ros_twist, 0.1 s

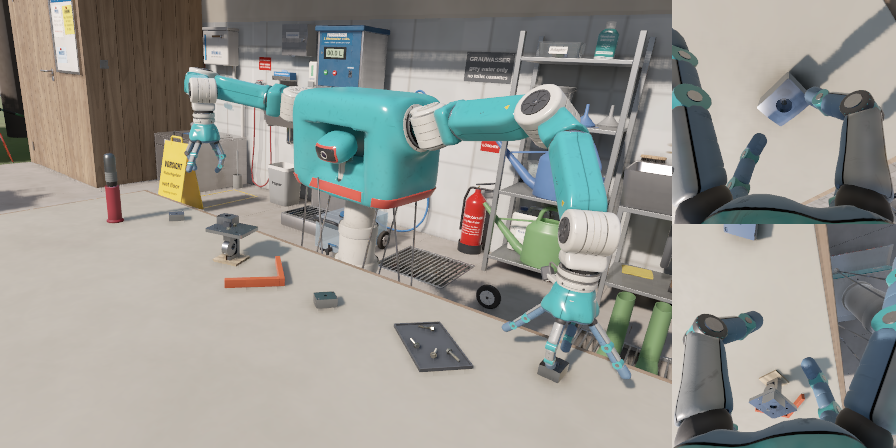R 395 -247 180, 0 1 -100, -58 81 1, 54, tips 0 -33 123, 96 0 109, 0 34 123, -96 0 108. L 290 752 43, 0 0 -100, -100 -7 0, 54, tips 0 34 123, 92 0 112, 0 -34 123, -96 0 108. Base. Camera 1041 986 470, -66 -69 -31, -73 68 6

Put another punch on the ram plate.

right_twist: {linear: {x: 0.000, y: 0.000, z: 0.000}, angular: {x: 0.00, y: 0.00, z: 0.00}}
right_gripper: {position: 0.054}
right_thumb: {thumb_x: 0.000, thumb_y: 0.000, thumb_z: 0.000}
right_index: {index_x: 0.000, index_y: 0.000, index_z: 0.000}
right_middle: {middle_x: 0.000, middle_y: 0.000, middle_z: 0.000}
right_ring: {ring_x: 0.000, ring_y: 0.000, ring_z: 0.000}
left_twist: {linear: {x: -0.007, y: -0.008, z: -0.059}, angular: {x: 0.00, y: 0.00, z: 0.00}}
left_gripper: {position: 0.054}
left_thumb: {thumb_x: 0.000, thumb_y: 0.000, thumb_z: 0.000}
left_index: {index_x: 0.000, index_y: 0.000, index_z: 0.000}
left_middle: {middle_x: 0.000, middle_y: 0.000, middle_z: 0.000}
left_ring: {ring_x: 0.000, ring_y: 0.000, ring_z: 0.000}
cmd_vel: {linear: {x: 0.000, y: 0.000}, angular: {z: 0.00}}
